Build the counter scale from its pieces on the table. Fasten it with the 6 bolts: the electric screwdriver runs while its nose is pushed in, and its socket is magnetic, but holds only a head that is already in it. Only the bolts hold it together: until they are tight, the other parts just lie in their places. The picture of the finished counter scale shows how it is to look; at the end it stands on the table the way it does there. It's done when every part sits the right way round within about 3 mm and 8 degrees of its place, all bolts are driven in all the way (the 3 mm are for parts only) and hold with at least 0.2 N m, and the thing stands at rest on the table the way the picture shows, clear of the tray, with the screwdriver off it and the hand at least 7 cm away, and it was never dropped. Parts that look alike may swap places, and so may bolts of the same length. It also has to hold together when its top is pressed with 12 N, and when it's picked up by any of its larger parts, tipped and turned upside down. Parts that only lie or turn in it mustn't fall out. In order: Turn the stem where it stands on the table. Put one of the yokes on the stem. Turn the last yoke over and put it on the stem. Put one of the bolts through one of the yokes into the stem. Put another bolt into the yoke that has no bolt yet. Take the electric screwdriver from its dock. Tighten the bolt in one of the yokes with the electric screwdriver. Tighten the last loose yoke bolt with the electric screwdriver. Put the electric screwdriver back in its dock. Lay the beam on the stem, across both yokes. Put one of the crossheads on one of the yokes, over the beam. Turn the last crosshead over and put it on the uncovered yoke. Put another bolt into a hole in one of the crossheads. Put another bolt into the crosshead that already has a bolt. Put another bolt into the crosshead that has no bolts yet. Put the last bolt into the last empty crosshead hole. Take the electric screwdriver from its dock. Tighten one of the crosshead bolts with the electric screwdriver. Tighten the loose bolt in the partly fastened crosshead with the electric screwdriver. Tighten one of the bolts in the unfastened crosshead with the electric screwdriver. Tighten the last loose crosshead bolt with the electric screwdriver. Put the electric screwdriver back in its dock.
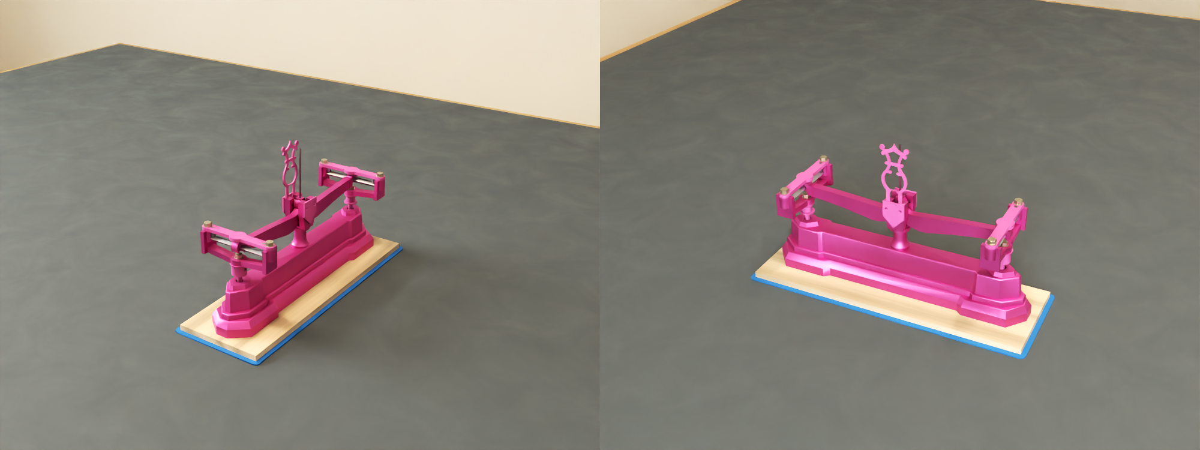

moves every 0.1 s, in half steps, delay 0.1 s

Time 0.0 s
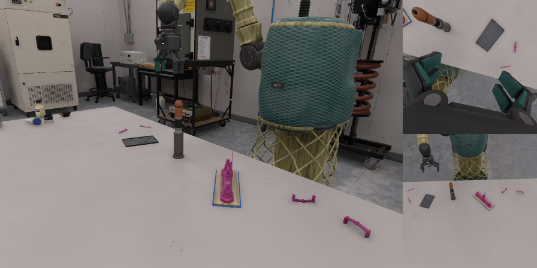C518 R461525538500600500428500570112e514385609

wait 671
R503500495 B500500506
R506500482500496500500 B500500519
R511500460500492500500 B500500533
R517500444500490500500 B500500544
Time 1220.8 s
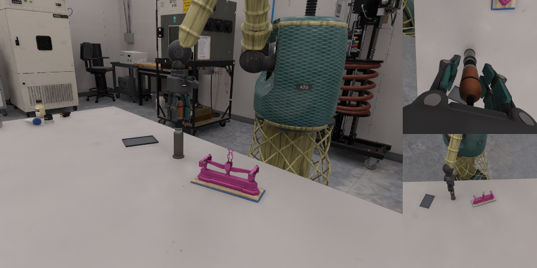C518 R476558497499600499428499430050e540397505

R500440500e561486513
R498438500
R499444502e550488516
R500452502
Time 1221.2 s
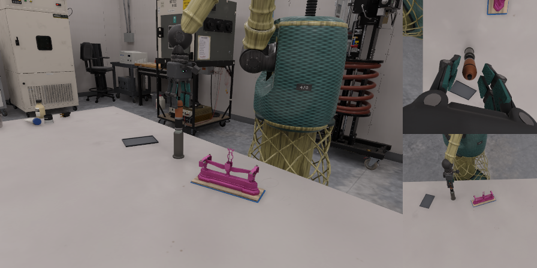C518 R476545497499600499429498430050e553393509

R500460500
R500472500
R501484498
hold
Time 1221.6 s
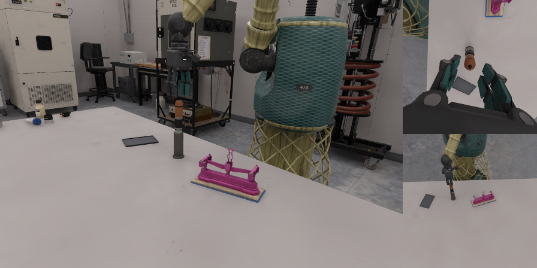C518 R476537497499600499429498430050e559393510

hold
hold
hold
hold
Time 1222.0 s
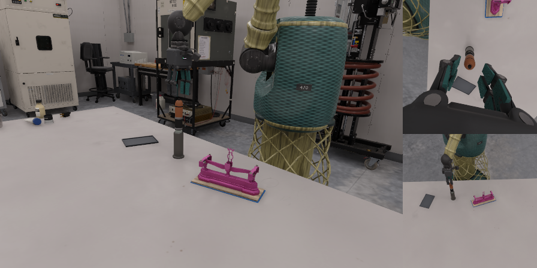C518 R476537497499600499429499430050e559393510

hold
hold
hold
hold
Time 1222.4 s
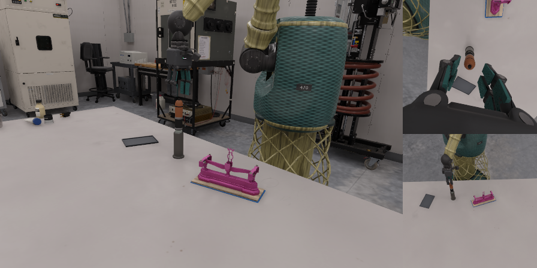C518 R476537497499600499429499430050e559393510

hold
hold
hold
hold
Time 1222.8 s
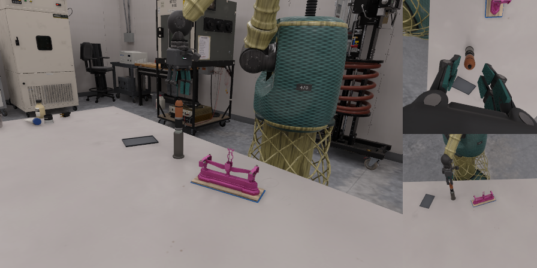C518 R476537497499600499429499430050e559393510

done
